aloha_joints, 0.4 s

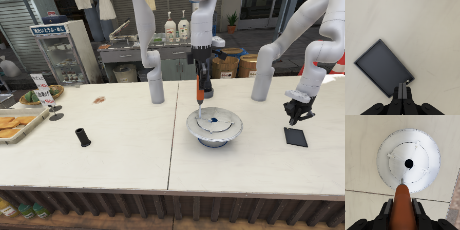R joints 17 21 -28 88 10 73 51, 406 -67 285, 1 1 -100, 99 13 1, 31. L joints -33 33 -36 126 37 32 26, 388 365 67, 0 0 -100, -84 -54 0, 0. Camera 1041 -112 574, -81 -11 -58, -8 99 -8
[-0.572, 0.580, -0.630, 2.195, 0.649, 0.563, 0.453, 0.00, 0.303, 0.362, -0.490, 1.536, 0.177, 1.278, 0.889, 0.37]

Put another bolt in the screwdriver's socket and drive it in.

[-0.572, 0.580, -0.630, 2.195, 0.648, 0.564, 0.453, 0.00, 0.302, 0.360, -0.490, 1.544, 0.177, 1.268, 0.889, 0.25]
